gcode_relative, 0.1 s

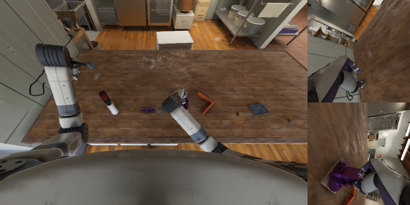R 499 -202 79, 9 -72 -69, 99 11 1, 4, tips 16 32 124, 16 58 126, 6 44 71, -10 41 62, -22 39 57. L 530 409 267, -3 39 -92, -99 -17 -4, 12, tips 15 -28 124, 15 -66 125, 7 -44 74, -10 -40 66, -21 -39 60. Base. Head 0 58. Camera 119 0 657, 53 0 -85, 0 -100 0

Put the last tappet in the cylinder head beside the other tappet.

T1 G91 G1 X0.0 Y0.0 Z0.0 A0.0 B0.0 C0.0 S8.5
T1 M100 (thumb) 0.0 -2.2 -0.1
T1 M100 (index) -0.2 2.3 0.0
T2 G91 G1 X0.0 Y0.0 Z0.0 A0.0 B0.0 C0.0 S11.3
